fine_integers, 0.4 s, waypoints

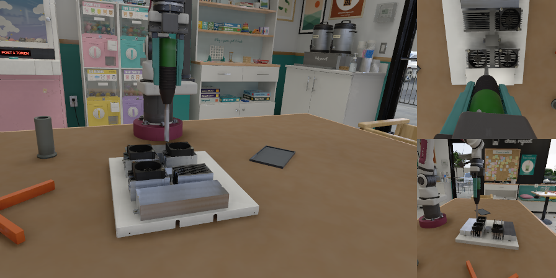R 324 -74 225, 0 0 -100, -20 -98 0, 37. Camera 949 -277 298, -85 43 -30, 43 90 5
32365,-7372,22549,31239,-3178,29,3703

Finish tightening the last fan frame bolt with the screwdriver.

32420,-7324,21919,31232,-3177,37,2727
